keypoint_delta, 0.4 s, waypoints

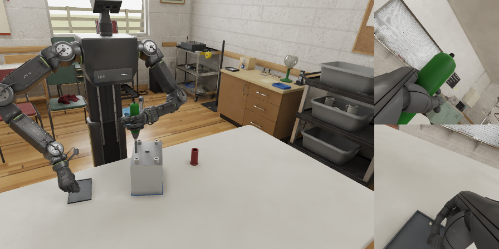R -435 754 832, 33 93 14, 40 -1 -92, 0, tips 15 34 90, 16 45 91, 6 37 53, -9 36 47, -18 35 43. L -223 413 859, -77 -11 -63, -63 24 74, 0, tips 13 -46 102, 18 -64 105, 4 -38 104, -10 -50 102, -23 -50 91. Base. Camera 791, 2 44 90, 100 -5 0

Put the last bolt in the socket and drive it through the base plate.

R535438491538461555543463558t501504498i501496497m500500500r500500500l500500500 L494499508502494499502494500t500475486i500506500m501510495r500500500l500500499 B500500500
